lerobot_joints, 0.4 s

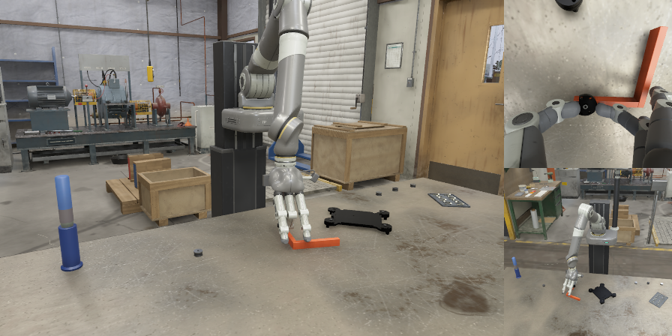R joints 10 48 -12 116 29 19 -36, 506 -173 27, 5 -2 -100, 94 -32 5, 24, tips 0 -25 157, 30 110 168, 0 22 159, -30 107 170. Torso joints 809. Base. Camera 1325 -763 426, -84 49 -22, 50 86 0
{"j1.pos": 10.4, "j2.pos": 48.2, "j3.pos": -12.2, "j4.pos": 115.7, "j5.pos": 28.7, "j6.pos": 18.8, "j7.pos": -36.2, "grip.pos": 16, "thumb_x.pos": 0.0, "thumb_y.pos": -24.6, "thumb_z.pos": 157.0, "index_x.pos": 30.3, "index_y.pos": 110.4, "index_z.pos": 168.2, "middle_x.pos": 0.0, "middle_y.pos": 22.4, "middle_z.pos": 158.9, "ring_x.pos": -30.3, "ring_y.pos": 107.0, "ring_z.pos": 170.0, "t1.pos": 809.3, "forward.pos": 0.0, "left.pos": 0.0, "turn_left.pos": 0.0}

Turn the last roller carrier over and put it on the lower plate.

{"j1.pos": 10.5, "j2.pos": 48.2, "j3.pos": -12.2, "j4.pos": 115.7, "j5.pos": 28.7, "j6.pos": 18.8, "j7.pos": -36.2, "grip.pos": 5, "thumb_x.pos": 0.0, "thumb_y.pos": -23.4, "thumb_z.pos": 156.4, "index_x.pos": 30.3, "index_y.pos": 104.7, "index_z.pos": 170.9, "middle_x.pos": 0.0, "middle_y.pos": 19.9, "middle_z.pos": 158.4, "ring_x.pos": -30.3, "ring_y.pos": 106.0, "ring_z.pos": 170.6, "t1.pos": 809.4, "forward.pos": 0.0, "left.pos": 0.0, "turn_left.pos": 0.0}
